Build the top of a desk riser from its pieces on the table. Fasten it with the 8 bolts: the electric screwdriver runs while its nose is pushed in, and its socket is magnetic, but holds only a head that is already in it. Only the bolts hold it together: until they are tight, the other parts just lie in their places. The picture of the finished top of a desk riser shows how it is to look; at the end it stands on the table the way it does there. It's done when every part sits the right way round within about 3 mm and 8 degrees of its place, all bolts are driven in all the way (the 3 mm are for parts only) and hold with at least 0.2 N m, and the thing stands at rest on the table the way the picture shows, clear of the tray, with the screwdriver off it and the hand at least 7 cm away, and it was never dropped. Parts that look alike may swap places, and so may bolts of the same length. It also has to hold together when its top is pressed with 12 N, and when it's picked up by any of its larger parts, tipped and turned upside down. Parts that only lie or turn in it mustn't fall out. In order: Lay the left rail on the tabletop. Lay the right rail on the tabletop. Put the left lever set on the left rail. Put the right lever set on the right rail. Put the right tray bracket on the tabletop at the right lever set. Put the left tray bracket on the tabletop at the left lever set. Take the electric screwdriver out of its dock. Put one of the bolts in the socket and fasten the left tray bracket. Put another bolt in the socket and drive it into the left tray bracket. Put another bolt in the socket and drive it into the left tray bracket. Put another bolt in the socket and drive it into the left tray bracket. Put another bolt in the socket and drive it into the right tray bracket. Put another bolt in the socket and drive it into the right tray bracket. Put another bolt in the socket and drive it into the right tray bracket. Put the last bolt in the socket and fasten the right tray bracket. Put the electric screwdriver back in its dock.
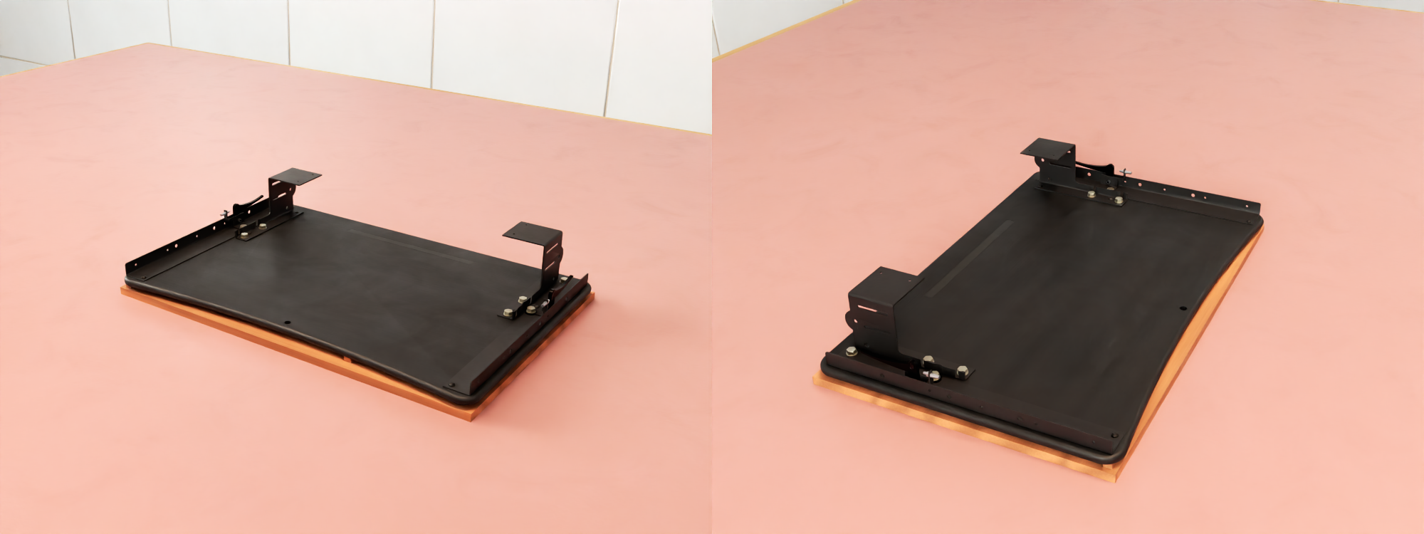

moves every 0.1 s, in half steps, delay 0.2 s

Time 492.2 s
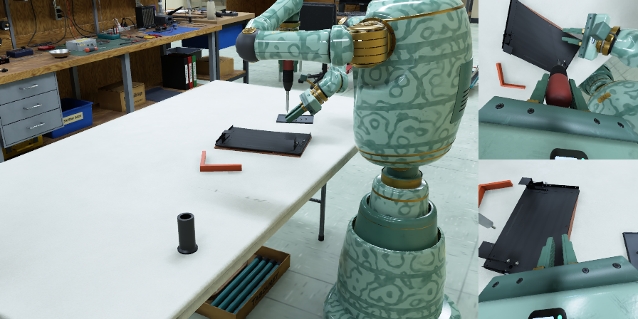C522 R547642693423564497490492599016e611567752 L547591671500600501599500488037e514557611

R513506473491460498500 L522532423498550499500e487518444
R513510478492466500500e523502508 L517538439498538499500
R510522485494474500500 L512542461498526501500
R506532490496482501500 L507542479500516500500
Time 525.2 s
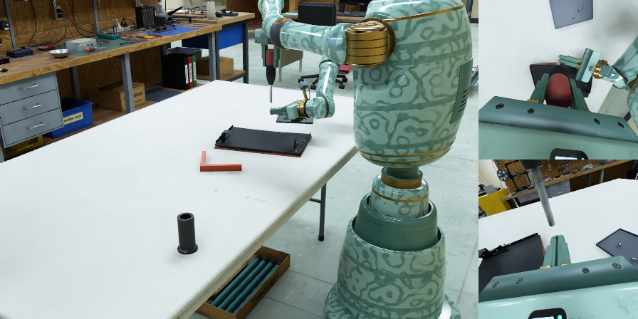C522 R533639714421523557558501581002e598582737 L534595714500600499581499442037e540555643

L504516499502500499500
L504516499
L501512498
R502496499 L501504498
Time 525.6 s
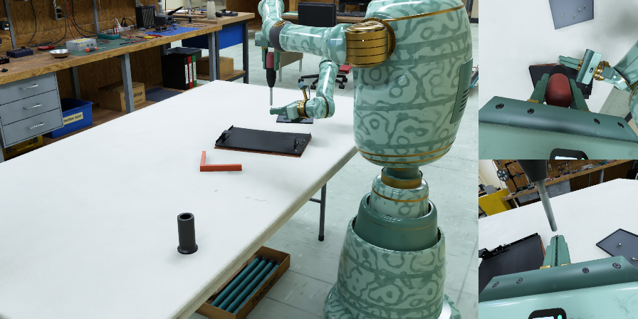C522 R533639714421523557558501581002e598582737 L534599714500600499581499442037e540557643

L502500499
L502500499
hold
hold
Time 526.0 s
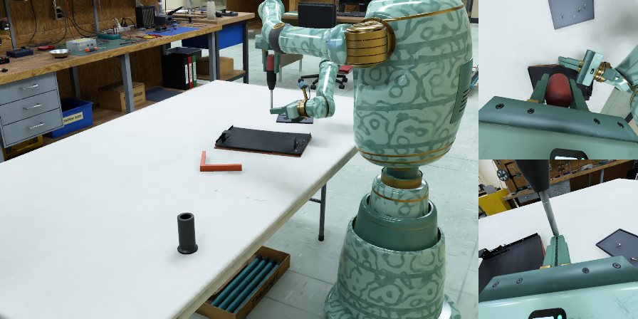C522 R533639714421523557558501581002e598582737 L534600714501600499581499442037e539558643

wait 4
L500500500500492500500
L500500500500470500500
L502500499501450502500
L501500498501442502500
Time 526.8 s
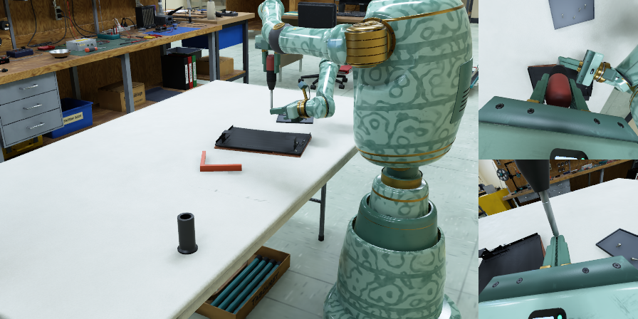C522 R533639714421523557558501581002e598582737 L534600714501600499582499443037e539558643

L501500498500442500500
L501500498500444500500
L504502499501442502500
L504502499501442502500
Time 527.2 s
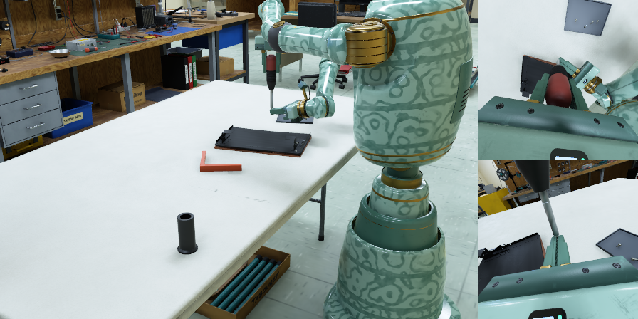C522 R533639714421523557558501581001e598582737 L534600714501600500598499480037e538557642

L504500499500442500500
L502500499500442500500
L502500501500442500500
L501500502500442500500
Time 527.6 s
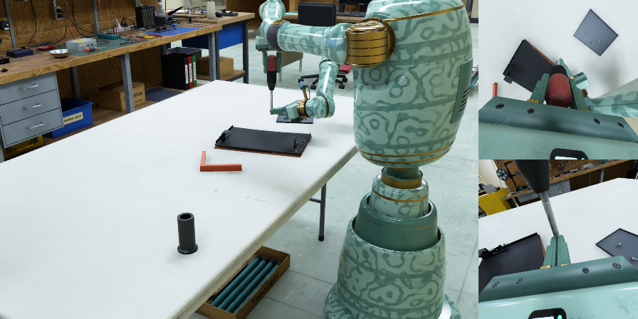C522 R533639715421523557558501581001e598582737 L534601714500600500598500518037e538556641

L500500500501442502500
L502500499501442502500
L501500498501448502500
L501498498501470502500
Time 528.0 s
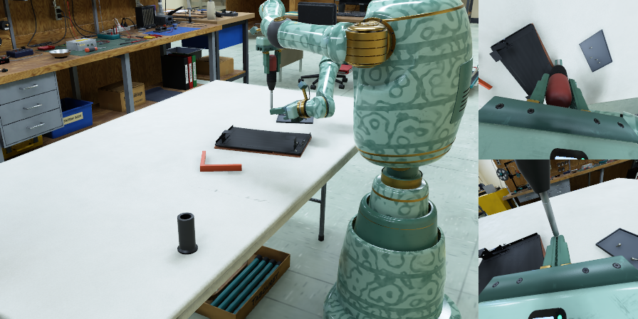C522 R533639715421523557558501581002e598582737 L534601714501600500579500562037e538554642

L499496498
hold
R502498499
hold
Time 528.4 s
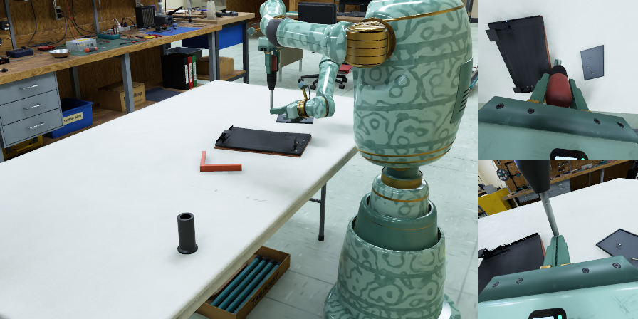C522 R533639714421523557558501581001e598582737 L534600714500600500561499579037e537553641

hold
hold
hold
hold
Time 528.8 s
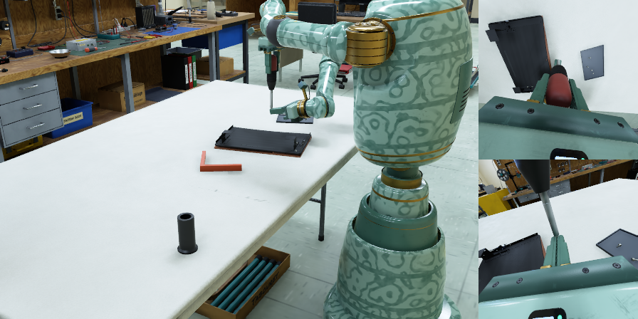C522 R533639714421523557558501581001e598582737 L534600714500600500562499579037e537553641

hold
hold
hold
hold
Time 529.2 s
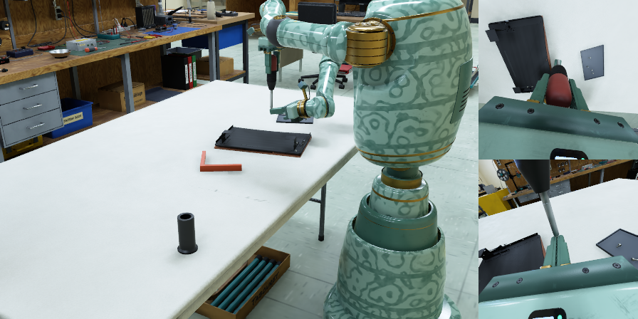C522 R533639714421523557558501581001e598582737 L534600714500600500562499579037e537553641

hold
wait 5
L499498498501512502500
L499500498501536502500
L499500498501554502500
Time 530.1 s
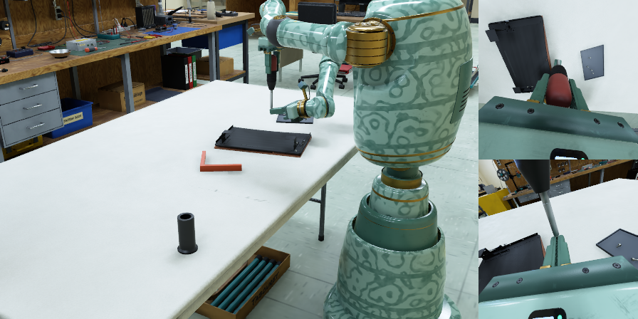C522 R533639714421523557558501581002e598582737 L534600714501600500562499578037e537553641

L499500498501558502500
L500500500501558502500
L500498500500558500500
L501498502501558502500
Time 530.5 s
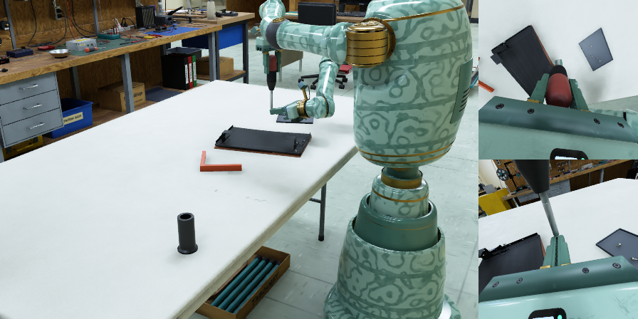C522 R533639715421523557558501581002e598582737 L534601714501600501587499549037e537555641

L501498502501558502500
L498498501500558500500
L498498499500558500500
L499498498501560502500
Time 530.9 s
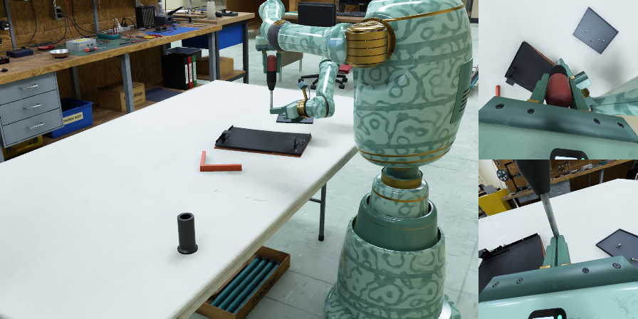C522 R533638715421523557559501581002e598582737 L534601714501600500600499508037e538556642

L499498498501558502500
L500498500501558502500
L500498500501558502500
L502496499500544500500
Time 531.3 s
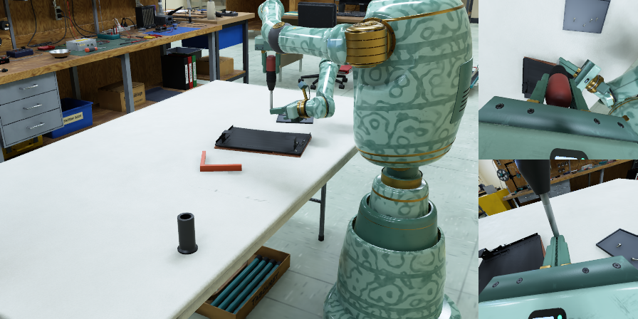C522 R533639714421523557558501581002e598582737 L534601714501600499594499465037e539558642

L500496500500522500500
hold
hold
L501496498
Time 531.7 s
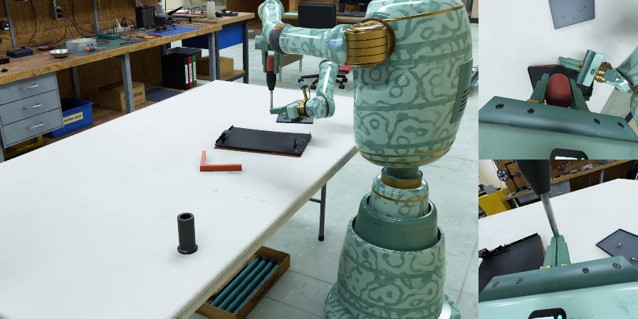C522 R533639714421523557558501581001e598582737 L534601714501600499581499442037e540559643

hold
hold
hold
hold
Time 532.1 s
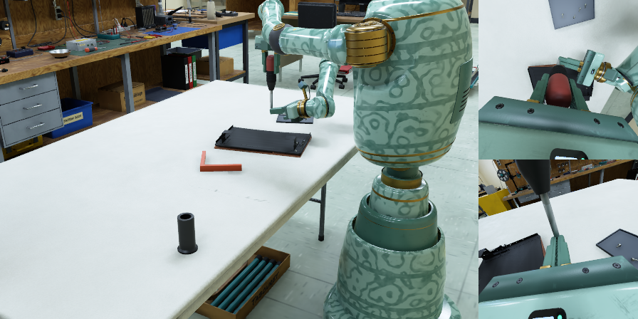C522 R533639714421523557558501581002e598582737 L534601714501600499581499442037e539559643

L502494499
hold
L502494499
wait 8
R501502498500500500514
hold
hold
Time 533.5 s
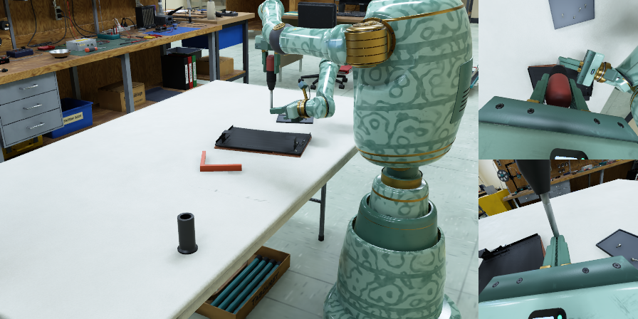C522 R533638714421522557558501581002e598582737 L534601714500600499581499442037e540559643

R500498500
R502498499
R509496493 L500496500
R517494487499500498500
R524494481499498496500 L502494499
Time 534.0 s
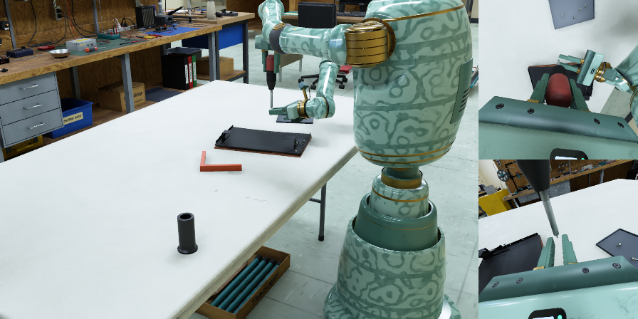C522 R533639714421522557558501581016e598583737 L534600714500600499581499442037e540559643

R527496476500494492500 L503490497
R526498474498488486500 L504482493
R522502473498482478500 L506470486
R517504472497476474500e498460517 L510454476
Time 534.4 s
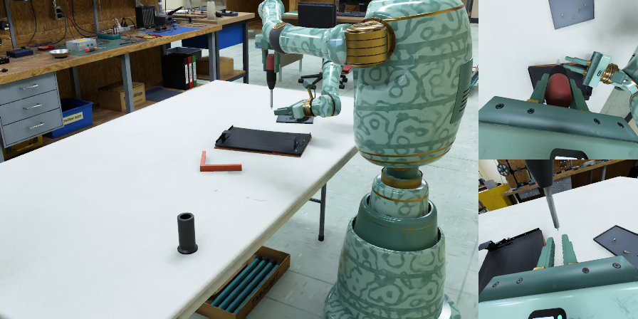C522 R537638711420526555557499582016e600584738 L534600714500600499581499442037e540558643

R515508471496470470500e509462525 L515440465
R513508472496468472500e516464529 L522436450
R513506472497466474500e520464528 L528438436
R513506472496464476500e525466530 L533446424
